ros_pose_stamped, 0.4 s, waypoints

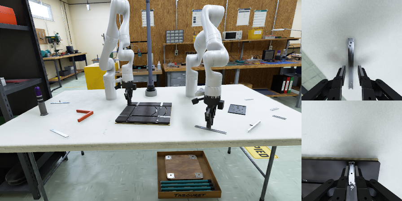R 285 -145 51, 6 -1 -100, -99 14 -6, 13. L 618 306 42, 0 0 -100, -85 53 0, 30. Camera 1373 41 430, -94 -3 -33, -2 100 -4
right_pose: {position: {x: 0.2846, y: -0.1449, z: 0.0510}, orientation: {x: -0.655, y: 0.755, z: -0.023, w: 0.021}}
right_gripper: {position: 0.0129}
left_pose: {position: {x: 0.6183, y: 0.3065, z: 0.0423}, orientation: {x: 0.485, y: -0.875, z: 0.001, w: 0.002}}
left_gripper: {position: 0.0303}

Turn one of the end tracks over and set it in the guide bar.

right_pose: {position: {x: 0.2851, y: -0.1445, z: 0.0459}, orientation: {x: -0.658, y: 0.752, z: -0.028, w: 0.023}}
right_gripper: {position: 0.0082}
left_pose: {position: {x: 0.6213, y: 0.3079, z: 0.0242}, orientation: {x: 0.481, y: -0.877, z: 0.001, w: 0.000}}
